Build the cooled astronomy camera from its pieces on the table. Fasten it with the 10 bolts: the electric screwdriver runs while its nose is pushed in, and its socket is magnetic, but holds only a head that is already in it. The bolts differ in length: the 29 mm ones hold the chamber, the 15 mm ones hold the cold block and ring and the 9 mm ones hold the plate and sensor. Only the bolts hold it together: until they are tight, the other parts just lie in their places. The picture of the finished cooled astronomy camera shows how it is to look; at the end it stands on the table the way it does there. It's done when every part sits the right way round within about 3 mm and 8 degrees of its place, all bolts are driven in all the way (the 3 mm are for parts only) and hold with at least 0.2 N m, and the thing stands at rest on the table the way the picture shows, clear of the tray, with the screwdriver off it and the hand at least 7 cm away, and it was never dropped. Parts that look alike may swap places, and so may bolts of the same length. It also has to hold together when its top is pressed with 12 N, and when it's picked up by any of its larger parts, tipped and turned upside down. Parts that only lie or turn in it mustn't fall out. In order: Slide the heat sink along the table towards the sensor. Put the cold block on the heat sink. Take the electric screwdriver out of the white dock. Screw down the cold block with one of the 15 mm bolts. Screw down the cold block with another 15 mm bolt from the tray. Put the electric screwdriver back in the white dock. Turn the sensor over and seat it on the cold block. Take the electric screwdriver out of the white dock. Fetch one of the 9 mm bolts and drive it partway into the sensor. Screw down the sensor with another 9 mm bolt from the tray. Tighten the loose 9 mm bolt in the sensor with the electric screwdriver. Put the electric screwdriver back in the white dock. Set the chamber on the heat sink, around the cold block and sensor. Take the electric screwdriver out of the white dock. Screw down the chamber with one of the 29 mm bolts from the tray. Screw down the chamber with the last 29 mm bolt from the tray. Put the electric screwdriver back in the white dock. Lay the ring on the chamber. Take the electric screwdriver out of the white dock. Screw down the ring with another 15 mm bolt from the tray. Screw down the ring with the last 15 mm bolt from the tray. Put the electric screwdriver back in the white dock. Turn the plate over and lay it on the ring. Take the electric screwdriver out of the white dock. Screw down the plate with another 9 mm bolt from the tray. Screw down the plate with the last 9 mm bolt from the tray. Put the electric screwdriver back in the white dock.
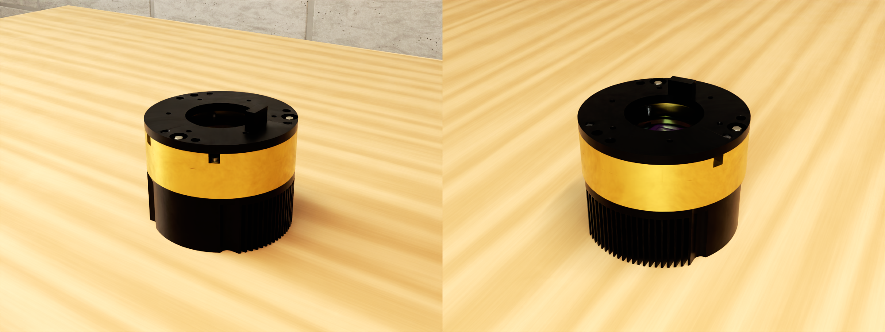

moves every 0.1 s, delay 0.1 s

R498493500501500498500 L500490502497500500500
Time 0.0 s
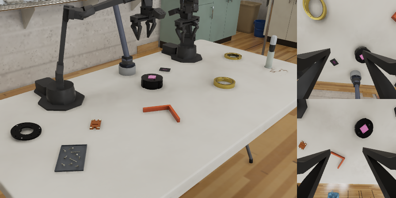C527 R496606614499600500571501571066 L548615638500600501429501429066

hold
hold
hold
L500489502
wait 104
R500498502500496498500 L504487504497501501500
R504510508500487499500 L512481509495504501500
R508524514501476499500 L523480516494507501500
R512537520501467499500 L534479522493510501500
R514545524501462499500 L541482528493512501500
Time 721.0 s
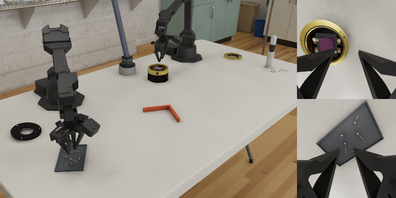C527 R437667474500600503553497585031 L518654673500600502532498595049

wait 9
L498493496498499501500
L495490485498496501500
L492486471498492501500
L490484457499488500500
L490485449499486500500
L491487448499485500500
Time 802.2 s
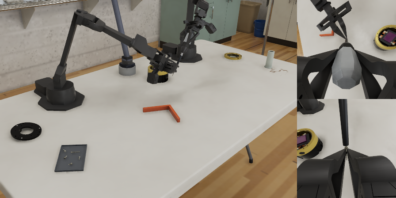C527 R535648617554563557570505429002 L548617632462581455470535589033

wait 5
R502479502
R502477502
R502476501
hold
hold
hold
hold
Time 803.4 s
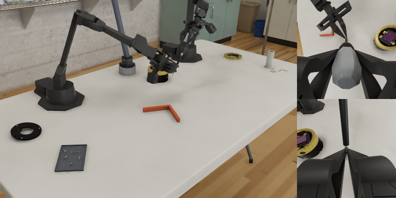C527 R535648617553563557570505429002 L548616632462581455470536589033

hold
hold
R503476501
hold
hold
hold
hold
hold
hold
hold
hold
hold
hold
hold
hold
R503476501
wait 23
R503475502
R504472503
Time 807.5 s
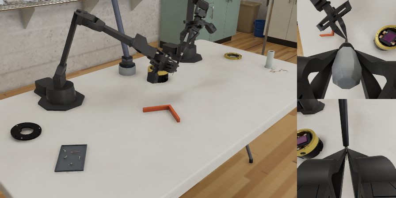C527 R535647617553563557570505429002 L548616632462581455470536589033

R504471504
hold
R503473503 L498477502497494504500
L498477502502484511500
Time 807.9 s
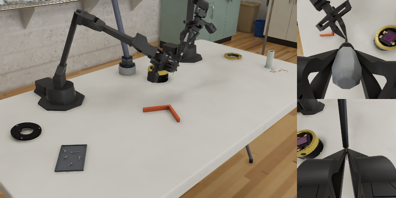C527 R535647617553563556570506428002 L548616632462581455470536589033

L498477502507473517500
L498477502510468520500
L498477501511465521500
L498477501511465521500
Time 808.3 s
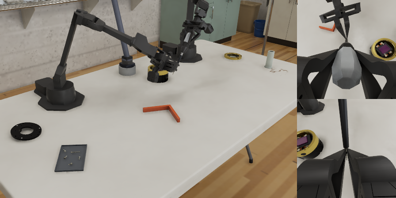C527 R535646617553563556570505429002 L548616632462581455441517579033

L497477501511465521500
L498477501511465521500
L498477501511465521500
L498477501511465521500
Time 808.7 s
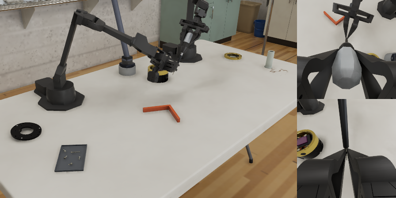C527 R535646617553563556570505429002 L548616632462581455414487549033

L498478501508471517500
L499478501503482511500
hold
L499478501
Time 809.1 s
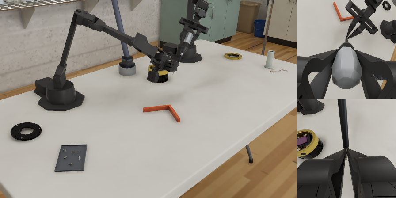C527 R535646617553563556570505429002 L548616632462581455407467519033

hold
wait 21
R502476504
R502482503
R501487503 L499479501493502499500
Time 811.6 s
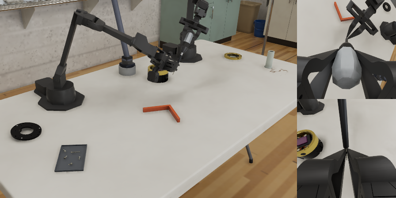C527 R535646617553563556570505429002 L548616632462581455407467518033

R501488503 L498478501488512494500
L498478501483523487500
L498478502480530483500
L498478502478533481500
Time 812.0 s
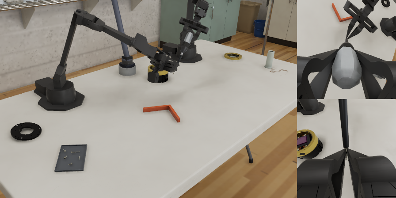C527 R535646617554562557570504429002 L548616632462581455408474530033

R501487502 L498479502478534481500
L498479502477535480500
L498479503478535480500
L498479503478535480500
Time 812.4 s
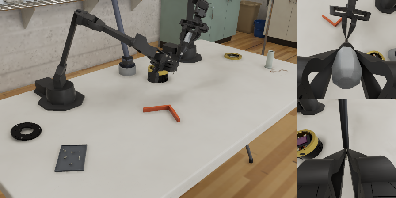C527 R535646617554562557570504429002 L548616632462581454425502566033

L498480504478534480500
L498480504479532482500
L498480504484523488500
L498479504489512494500
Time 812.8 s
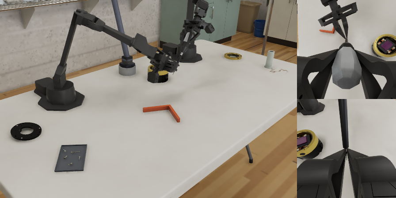C527 R535646617554562557570504429002 L548616632462580454459530586033

hold
hold
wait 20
L498479503
hold
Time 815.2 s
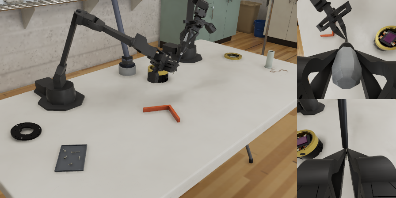C527 R535647617554562557570504429002 L548616632462580454470536588033

R501486502
R500480502
R500473502 L498479503495499501500
R500471502 L498479503499490506500
L498479503505479513500
L498479503509471518500
R502471502 L498479503511467521500
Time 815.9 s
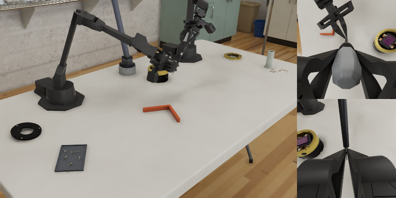C527 R535646617553563557570506428002 L548616632462580454460531587033

L498479502511466521500
L498479502512465521500
L499479502512465521500
L499479502512465521500
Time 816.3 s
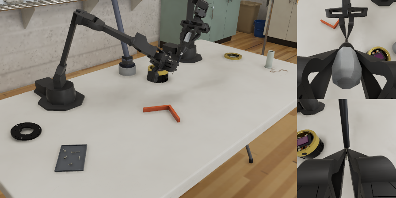C527 R535646617553563557570506429002 L548616632462580454426504567033

L499479502511466521500
L499479502511467521500
L499479502507475516500
hold
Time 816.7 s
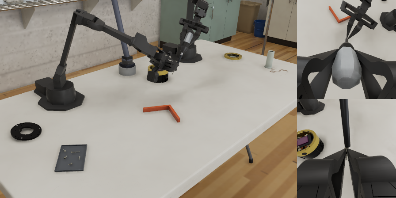C527 R535646617553563557570506429002 L548616632462581454408475531033

L499479502
hold
hold
hold
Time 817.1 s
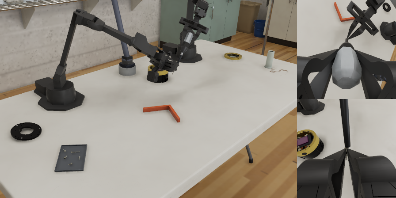C527 R535646617553563557570506429002 L548616632462581454407467518033

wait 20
R502474502
R502484500
R503497497
R503501497
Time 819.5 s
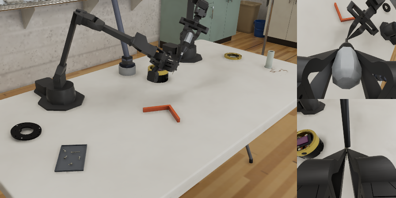C527 R535646617553563557571504429002 L548616632462580454407467518033

R502502497
hold
hold
hold
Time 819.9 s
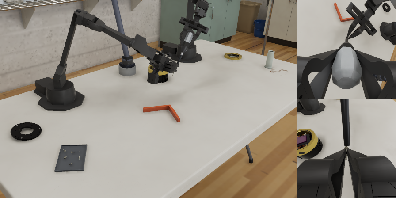C527 R535647617555561557571503429002 L548616632462580454407467518033

hold
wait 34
R502494498
R503489497
R504483496
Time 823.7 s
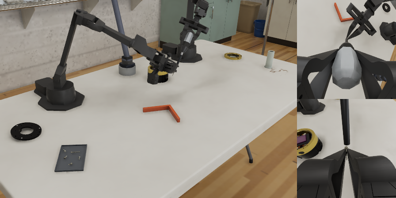C527 R535648617555561557571503429002 L548616632462580454407467518033

R504481497
hold
hold
hold
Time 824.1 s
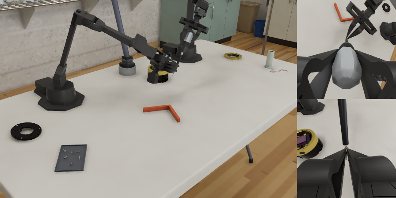C527 R535647616554562557570504429002 L548616632462580454407467518033

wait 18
R503483500
R503479502
R503477503
hold
R503478503
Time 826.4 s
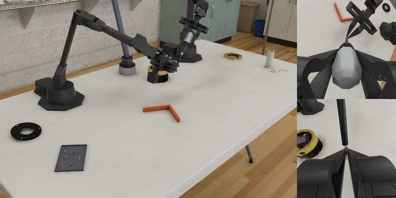C527 R535647616554563557570505429002 L548616632462580454407467518033

hold
hold
hold
hold
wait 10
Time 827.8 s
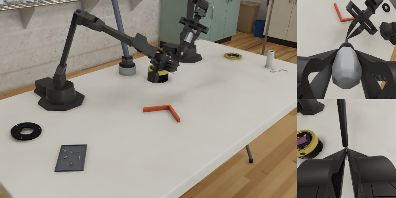C527 R535646616554563557570505429002 L548616632462580454407467518033

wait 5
R502479502
R503476503
R503473503
R504472503
L499481502494502499500
R503474503 L498481501489512494500
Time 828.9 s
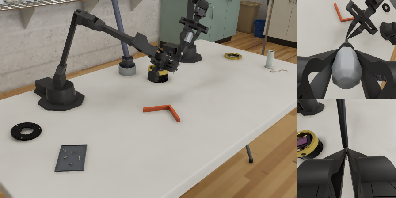C527 R535646616553563557570505428002 L548616632462580454407467518033

L498481502484523487500
L498480502480531482500
L498480502479533481500
L498481502479534480500
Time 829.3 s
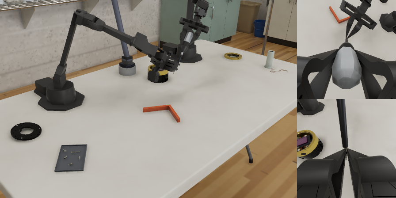C527 R535645616553563556570505429002 L548616632462580454410480539033

L497481502479535480500
L497481502478535480500
L497481502478535480500
L497481502478535480500
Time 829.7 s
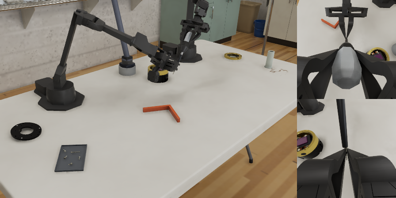C527 R535645616553563556570505429002 L548615632462580454432510572033

L497482502480532482500
L497482502485523488500
L497482503490512494500
hold
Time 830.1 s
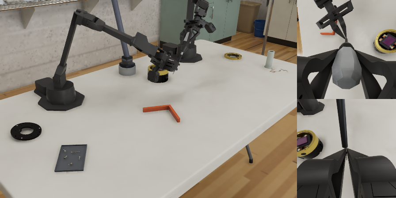C527 R535645616553563556570505429002 L548615632462580454466535587033

hold
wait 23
R501476504
R500478505 L497482502496499501500
R499478505 L497482502500491507500
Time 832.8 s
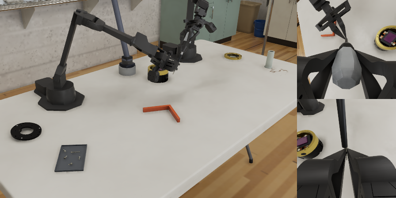C527 R536645616553563556570505429002 L548615632462580454470537588033

L497482502505480513500
L497482502510471519500
L497482502512467521500
L497482502512466522500
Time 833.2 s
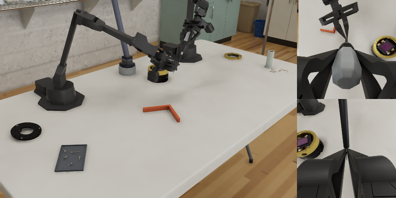C527 R535646617553563557570506429002 L548615632462580454447522582033

L497482502512466522500
L497482502512465522500
L497482502513465522500
L497482502513465522500
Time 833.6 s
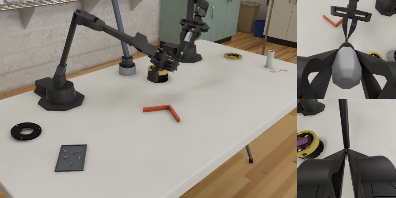C527 R535646617553563557570506429002 L548615632462580453417493555033

L497482502512467521500
L497482502508476515500
hold
hold
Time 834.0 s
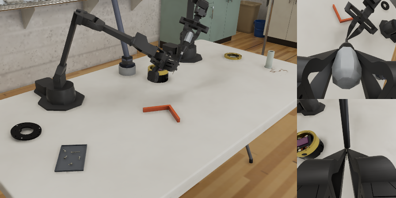C527 R535646617553563557570506429002 L548615632462580454407468521033

L497482501496499501500
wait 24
R502477500
R503476499
R504475497 L498482501493505498500
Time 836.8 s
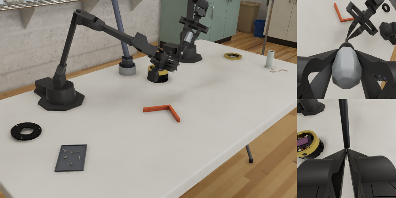C527 R535646617553563557570506429002 L548615632462580454407467518033

L498483501488515492500
L497483501483525486500
R504476499 L497483501480532482500
L497483502479534480500
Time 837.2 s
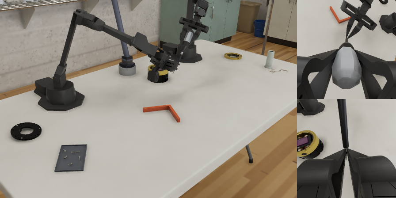C527 R535645616553563557570505429002 L548615632462580454410479537033

L497482502479535480500
L497482502479535480500
L497482503479535480500
L497483503479535480500
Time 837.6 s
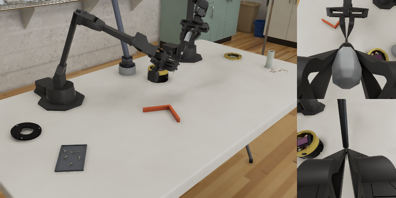C527 R535645616553563557570505429002 L548615632462580453430509571033

L497483503479535480500
L496483503481530483500
hold
L496484504492509496500
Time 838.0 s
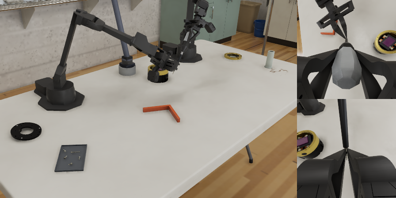C527 R535645616553563557570505429002 L548615632463580453465535587033

hold
hold
hold
R504477500501501495500 L496483504496501501500
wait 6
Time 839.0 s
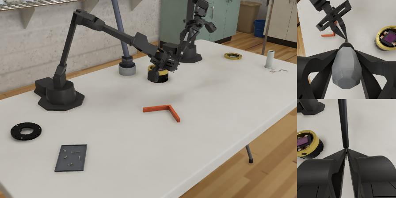C527 R535645616553563557570505429002 L548615632462580453470537588033

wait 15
R503474501
R503470503 L496484504496500502500
L496483504501491507500
R503469503 L496483503506480513500
L496482503510471519500
L496482503512467521500
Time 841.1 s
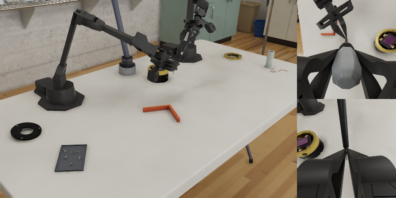C527 R535645617552564556570506428002 L548615632462580453460532586033

L496482502513466522500
L497482502513466522500
L497482502513466522500
L497483501512466521500
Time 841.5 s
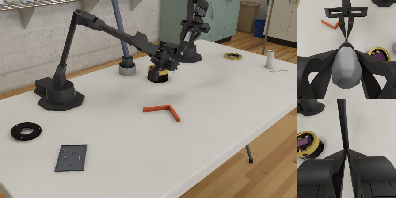C527 R535645617553564557570506429000 L548615632462580453426504567033

L497482501512466521500
L497482501512467521500
L498482501508475516500
hold
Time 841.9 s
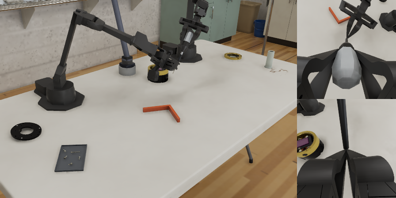C527 R535645617553564557570506429000 L548615632462580454408475531033

hold
hold
hold
hold
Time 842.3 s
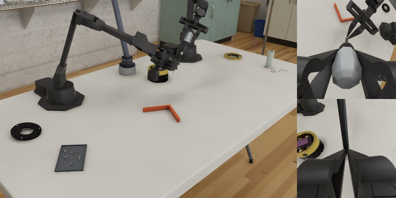C527 R535645617553564557570506429002 L548615632462580454407467518033

hold
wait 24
R502472503 L498483501495502500500
L498483501493506497500
L497483501492509495500
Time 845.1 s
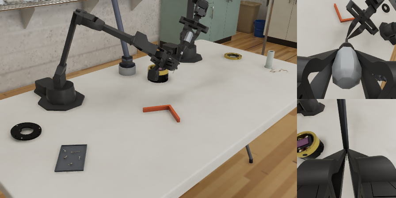C527 R535644617553563556570506429002 L548615632462580453407467519033

hold
R502472502501500494515 L497484501494504498500
R501473501501500494514
R501474501
